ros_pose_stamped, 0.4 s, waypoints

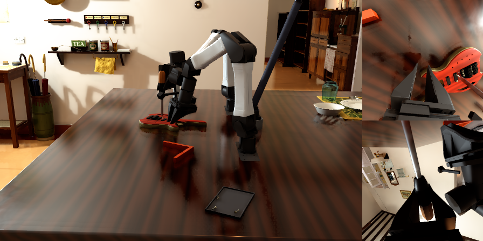R 411 8 936, 37 93 -8, -93 37 -1, 27. L 363 121 823, 24 -4 -97, 52 -84 17, 24. Camera 263 1599 1262, 4 -96 -28, -100 -4 1
right_pose: {position: {x: 0.4113, y: 0.0080, z: 0.9363}, orientation: {x: -0.415, y: 0.608, z: 0.379, w: 0.561}}
right_gripper: {position: 0.0273}
left_pose: {position: {x: 0.3631, y: 0.1212, z: 0.8233}, orientation: {x: 0.952, y: 0.280, z: 0.109, w: 0.055}}
left_gripper: {position: 0.0240}

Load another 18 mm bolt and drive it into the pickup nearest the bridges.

right_pose: {position: {x: 0.4112, y: 0.0081, z: 0.9366}, orientation: {x: -0.415, y: 0.608, z: 0.378, w: 0.561}}
right_gripper: {position: 0.0169}
left_pose: {position: {x: 0.3620, y: 0.1194, z: 0.8226}, orientation: {x: 0.953, y: 0.280, z: 0.097, w: 0.063}}
